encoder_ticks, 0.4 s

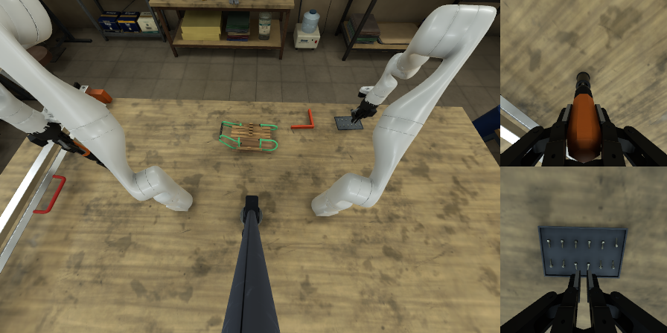R joints -19 45 13 88 -13 49 43, 534 -565 62, 0 0 -100, 10 -99 0, 9. L joints -30 29 54 100 -24 64 131, 224 727 207, -3 1 -100, -64 -77 1, 33. Camera -101 2 803, 41 1 -91, 3 -100 0
1836,2564,2200,3046,1902,2601,2533,9,1709,2373,2665,3185,1775,2772,3540,33

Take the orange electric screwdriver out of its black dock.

1836,2564,2200,3046,1902,2601,2533,9,1746,2316,2699,3102,1831,2895,3487,23
